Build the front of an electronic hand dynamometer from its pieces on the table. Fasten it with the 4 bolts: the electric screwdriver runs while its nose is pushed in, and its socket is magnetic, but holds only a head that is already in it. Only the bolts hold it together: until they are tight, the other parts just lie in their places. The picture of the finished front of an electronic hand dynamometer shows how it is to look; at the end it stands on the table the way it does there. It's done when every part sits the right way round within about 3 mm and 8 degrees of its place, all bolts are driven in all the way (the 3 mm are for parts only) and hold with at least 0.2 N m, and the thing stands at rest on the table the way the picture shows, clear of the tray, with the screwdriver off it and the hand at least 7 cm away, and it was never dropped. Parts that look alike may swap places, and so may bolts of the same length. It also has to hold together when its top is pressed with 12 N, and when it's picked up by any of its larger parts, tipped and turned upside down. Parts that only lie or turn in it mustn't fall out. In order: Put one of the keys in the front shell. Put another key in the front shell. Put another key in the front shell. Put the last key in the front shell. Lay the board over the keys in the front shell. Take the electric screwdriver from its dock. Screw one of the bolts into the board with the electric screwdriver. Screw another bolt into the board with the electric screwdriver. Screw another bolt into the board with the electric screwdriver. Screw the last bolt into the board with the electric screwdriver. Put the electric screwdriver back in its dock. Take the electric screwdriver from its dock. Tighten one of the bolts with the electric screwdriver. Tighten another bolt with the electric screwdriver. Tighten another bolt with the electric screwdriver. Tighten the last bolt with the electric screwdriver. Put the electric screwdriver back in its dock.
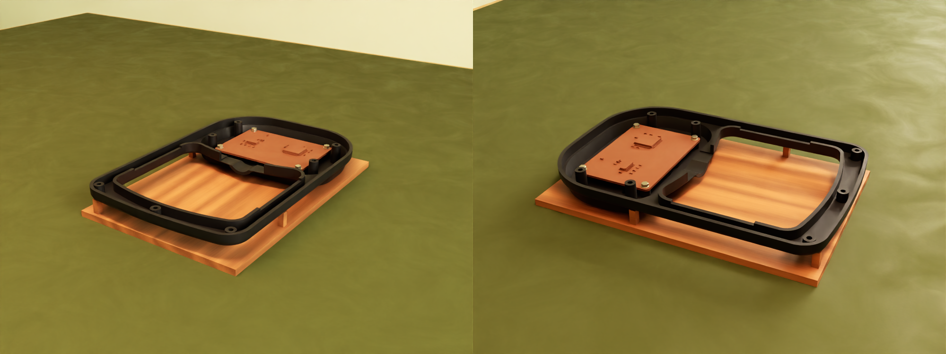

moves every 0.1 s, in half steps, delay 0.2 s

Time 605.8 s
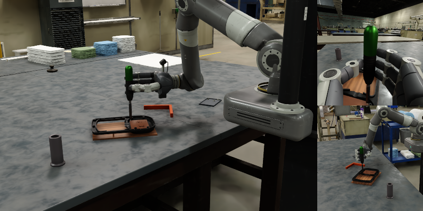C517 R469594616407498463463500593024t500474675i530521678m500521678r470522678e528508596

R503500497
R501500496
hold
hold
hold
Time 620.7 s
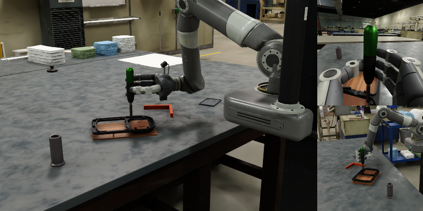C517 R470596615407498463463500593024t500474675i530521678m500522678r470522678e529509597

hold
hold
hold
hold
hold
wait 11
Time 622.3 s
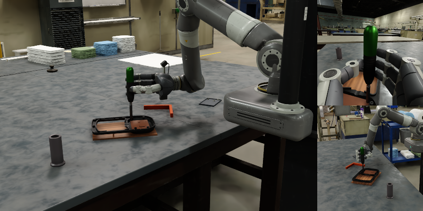C517 R470595615407498463463500593024t500474675i530521678m500522678r470522678e529508597

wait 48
Rm500489497
hold
Rm500489496
hold
R497500505496500499500
R494500511491500496500
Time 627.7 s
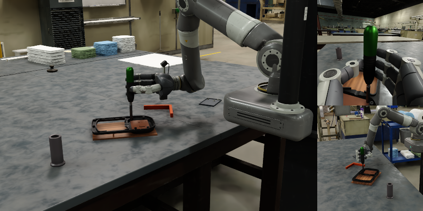C517 R470595615407498463463500593024t500474675i530521678m500522678r470522678e529508597

R493500516486500493500
R492500520482500492500e487514495
R489502527477500491500
R486506532475500489500
R486506532473500489500
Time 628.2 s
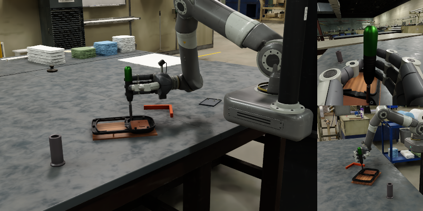C517 R468595619407498463463514592024t500474675i530521678m500522678r470522678e527510596

R488506529475502489500
R489506525480502492500
R492502520482500494500
R498496517489502494500
R500490510493502497500
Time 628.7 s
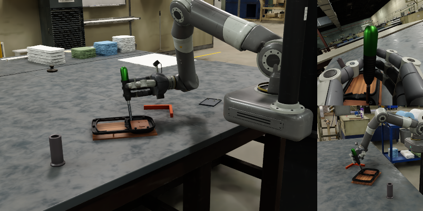C517 R465597627407498463465537586024t500474675i530521678m500522678r470522678e524517597

R503486503498498498500
R507482505502494498500
R517478504505490495500e508484500
R524476505507484494500
R529478504510480492500
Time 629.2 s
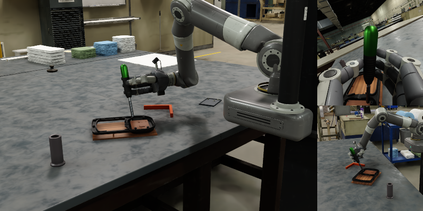C517 R467594630409501459464541583024t500474675i530521678m500522678r470522678e525515597

R540482506512476491500
R548484504514472491500
R554490503516470490500
R556492502518468490500
R558496502519468492500
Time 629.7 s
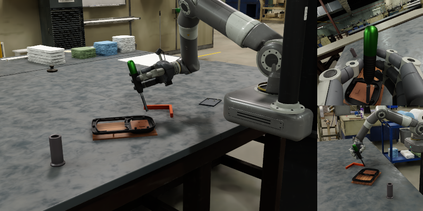C517 R477590630419514442450536579024t500474675i530521678m500522678r470522678e531510601

R560498501519468494500
R562500501519470494500
R562500503519470494500e525490511
R562502505519468494500
R565502508520466496500
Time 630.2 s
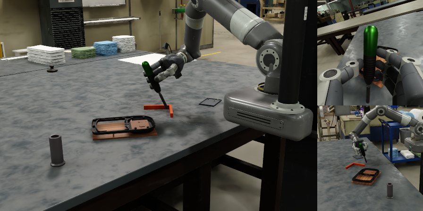C517 R494590630440531426431527567024t500474675i530521678m500522678r470522678e541505606

R568502512520466498500
R569504516520468498500
R567504518520468500500e516492507
R566504520520466500500
R566506522520466500500
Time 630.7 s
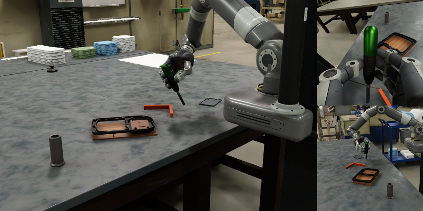C517 R515592633468550419413517545024t500474675i530521678m500522678r470522678e549502609

R567508526519466502500
R568510530519466502500
R568512532519466502500
R569512534517466504500e509498504
R572510540517464504500
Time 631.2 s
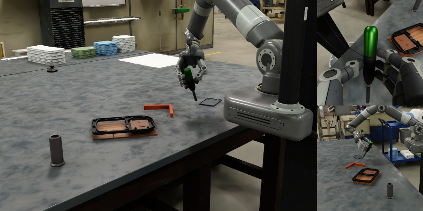C517 R533594640490563423403511521024t500474675i530521678m500522678r470522678e553500610

R571510544517464504500i500487495
R570508548518464506500
R571508552516464507500
R570514557516466507500
R568526557514466509500i500488496e511508512
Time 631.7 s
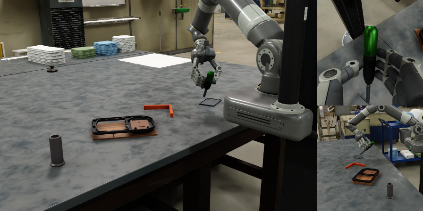C517 R553598653511575434401504488024t500474675i530521678m500522678r470522678e557499612

R564532558514466509500
R559532555514468507500
R549532549511474506500
R537532539509480504500
R522528528505486503500
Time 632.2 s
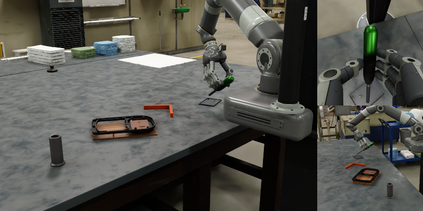C517 R572606669523583449409500459024t500474675i530521678m500522678r470522678e562501616

R514522515505492503500
R508514507
R502506500
R498502498500500500500
hold
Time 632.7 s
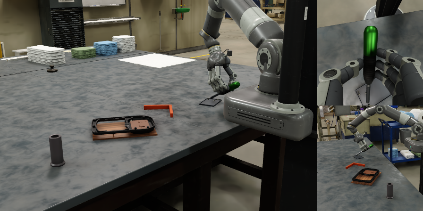C517 R577612674525586455413499451024t500474675i530521678m500522678r470522678e564505619

hold
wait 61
R500500500
R498502502
R495502503
R491504504
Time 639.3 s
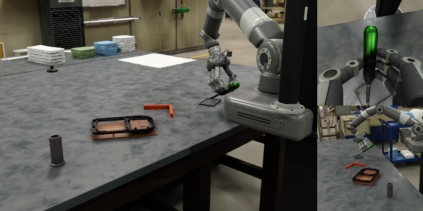C517 R576613674525586455413499450024t500474675i530521678m500522678r470522678e564505619

R491504506
R492504508
R493502508500502500500
R495500507
R495500505500502500500i500487495
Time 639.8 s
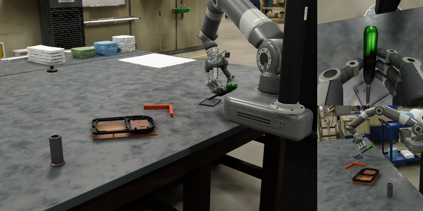C517 R574614676525586454413499451024t500474675i530521678m500522678r470522678e563507620

R490500502500508500500
R483500498500514500500
R476498495500522500500
R472498492500530500500
R469498490500534500500
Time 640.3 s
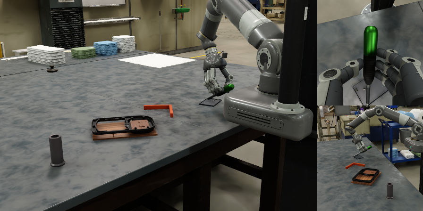C517 R571615676521586453409499458024t500474675i530521678m500522678r470522678e563509621

R470498492500534500500
R469498497500534500500
R469500499498532500500
R476500501498526500500
R482498502500518500500
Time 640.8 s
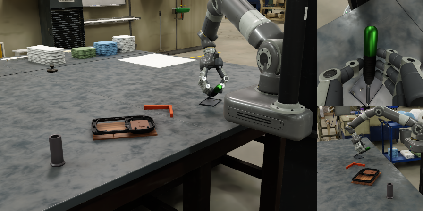C517 R562615675505586449401499489024t500474675i530521678m500522678r470522678e564510622

hold
hold
hold
hold
hold
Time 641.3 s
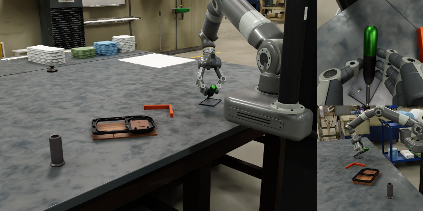C517 R558615675499586448400499500024t500474675i530521678m500522678r470522678e564511622

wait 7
R496500501500502500500
R492500502500506500500
R493498504498508500500
R493498506498508500500
R495500507500506500500
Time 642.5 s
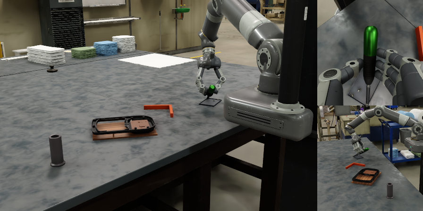C517 R557615675498586448400499503024t500474675i530521678m500522678r470522678e564511622

R497498507
R500498508
hold
R503500505500504508500e504502501
R505500505501508516500
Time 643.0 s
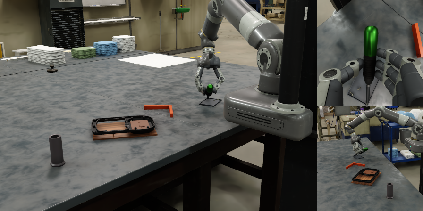C517 R556615676496585448400499507024t500474675i530521678m500522678r470522678e564513623

R505500505503512522500
R505500505503514524500
R503502503502504510500m500489497
R498504500503492487500
R492506500504484472500
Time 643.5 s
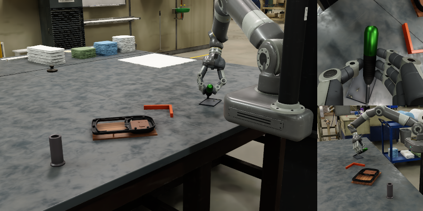C517 R557615677478584450403484516024t500474675i530521678m500522678r470522678e570510624

R492506500505482468500
R494508499507482466500
R493510497507482466500
R497508497506488480500
R501502494504498499500
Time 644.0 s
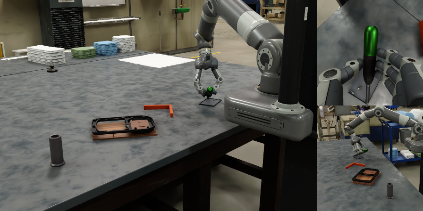C517 R556617676508588453400510502024t500474675i530522678m500522678r470521678e559511620

R507494496499506516500r500489497
R507490503496512528500
R507490505493516532500
R508488507493516534500
R507490505495516534500r500488496
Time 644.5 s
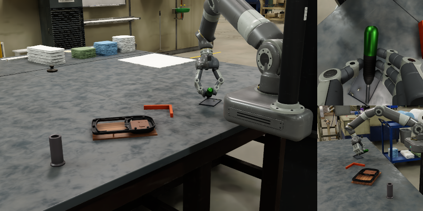C517 R556616675498588453400501506024t500474675i530522678m500522678r470522678e560509619

R507494503495518532500
R507496503495516526500
R505498505499508516500
R503500503500504510500
R501502504500504508500
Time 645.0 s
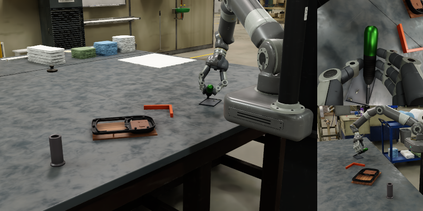C517 R557615676467582452406474521024t500474675i530522678m500522678r470522678e575508624

R503502503501508512500
R505500503500512520500
R503502503502506510500
R498504502503492487500
R494504499504484472500m500488496
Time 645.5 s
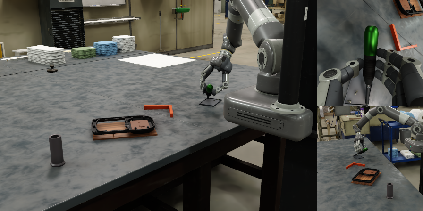C517 R558615677454577456411463527024t500474675i530522678m500522678r470522678e581507624

R492504500505482468500
R496504501507482466500
R494508499507484466500e434500480
R494506499507488474500
R498502498503492485500
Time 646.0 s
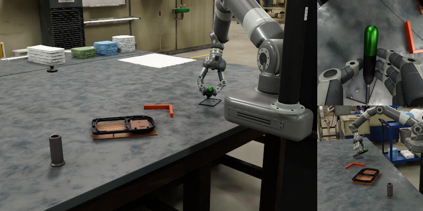C517 R557616676482588455402486513024t500474675i530522678m500522678r470521678e570506622

R502498498500494492500r500489497
R499496494500496492500
R496492493499498494500
R498488490497498497500r500488496
R500484492494498499500
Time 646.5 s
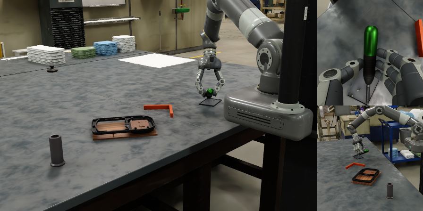C517 R556617674495590456400498508024t500474675i530522678m500522678r470522678e562506619

R498482490490500500500
R500484490490500500500
R500488492492500500500
R501490496
R500496500498500500500
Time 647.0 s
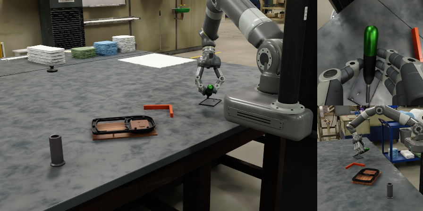C517 R556613671496586450400499507024t500474675i530522678m500522678r470522678e562506619

R500498500
hold
hold
hold
hold
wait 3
